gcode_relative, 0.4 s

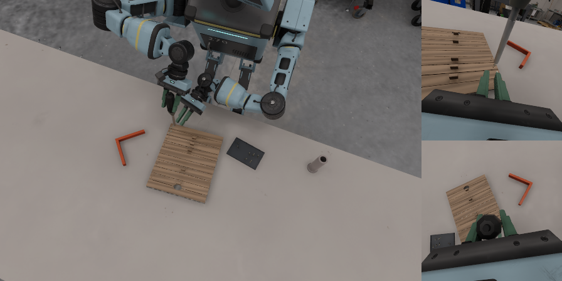R 539 -124 999, 54 -10 -84, -18 -98 0, 35. L 498 -107 825, 85 -32 -42, -35 -94 1, 13. Base. Camera 1010 138 1811, -42 -8 -90, -28 96 5

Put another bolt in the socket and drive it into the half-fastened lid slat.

T1 G91 G1 X4.6 Y-2.8 Z-3.5 A0.0 B0.0 C0.0 S0.1
T2 G91 G1 X-1.8 Y42.9 Z2.8 A-2.8 B-11.3 C-23.0 S14.2
